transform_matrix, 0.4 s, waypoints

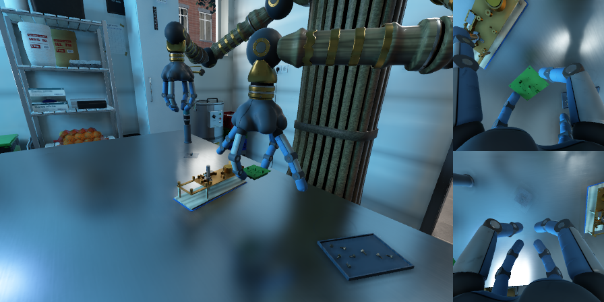R 561 -336 239, 0 0 -100, 78 62 0, 40, tips 0 -29 179, 30 0 179, 0 30 179, -30 1 179. L 584 159 130, 0 -4 -100, -99 -10 0, 66, tips 0 43 178, 137 0 165, 0 -42 178, -134 0 167. Base. Camera 945 519 345, -57 -76 -32, -80 60 1
right matrix: -0.624 0.781 -0.001 0.561 0.781 0.624 0.001 -0.336 0.002 -0.001 -1.000 0.239; gripper: 0.040; thumb: 0.000 -0.029 0.179; index: 0.030 0.000 0.179; middle: 0.000 0.030 0.179; ring: -0.030 0.001 0.179
left matrix: 0.104 -0.995 0.004 0.584 -0.994 -0.104 -0.037 0.159 0.037 0.000 -0.999 0.130; gripper: 0.066; thumb: 0.000 0.043 0.178; index: 0.137 0.000 0.165; middle: 0.000 -0.042 0.178; ring: -0.134 0.000 0.167
base: 0.000 0.000 0.000

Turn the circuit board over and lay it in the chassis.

right matrix: -0.624 0.781 -0.001 0.561 0.781 0.624 0.002 -0.336 0.002 0.000 -1.000 0.239; thumb: 0.000 -0.030 0.179; index: 0.031 0.000 0.179
left matrix: -0.319 -0.947 -0.022 0.619 -0.947 0.320 -0.039 0.109 0.044 0.008 -0.999 0.134; gripper: 0.063; thumb: 0.000 0.042 0.178; index: 0.140 0.000 0.164; middle: 0.000 -0.040 0.178
